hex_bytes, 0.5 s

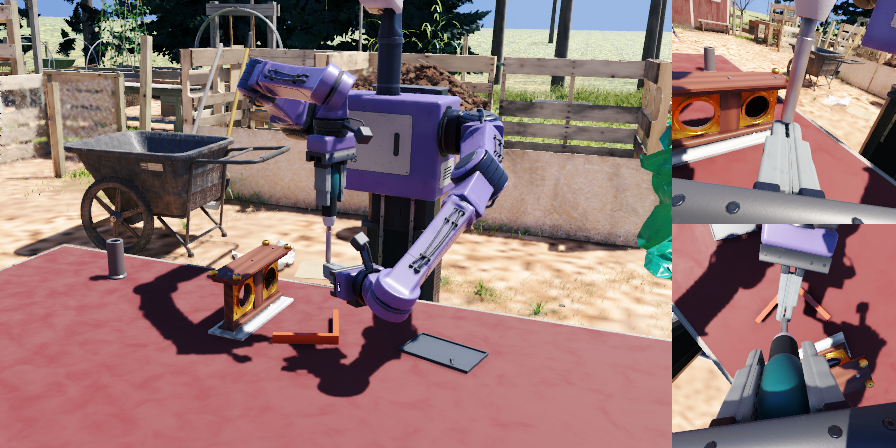R -4 303 1257, 0 100 0, -60 0 -80, 35. L 0 453 1250, -53 10 84, 85 0 53, 2. Base. Camera 593, 1 27 96, 100 -2 0

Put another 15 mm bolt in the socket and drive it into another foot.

7FF8037EB800800800BC7800800800800800800F44800800800
